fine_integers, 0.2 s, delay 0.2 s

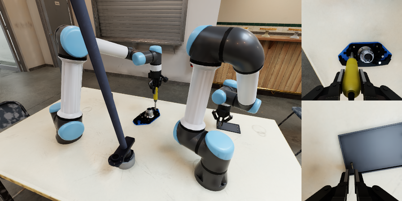R 465 -466 45, 1 0 -100, -21 -98 -1, 10. L 477 -7 205, 1 -2 -100, -94 34 -2, 29. Camera -506 -309 682, 83 28 -48, 33 -94 1
46543,-46579,4517,-31196,3246,-82,1001,47733,-677,20514,-18009,25721,-360,2903

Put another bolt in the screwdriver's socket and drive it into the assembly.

46517,-46574,4546,-31197,3249,-82,1001,47734,-676,20162,-18011,25726,-360,1960
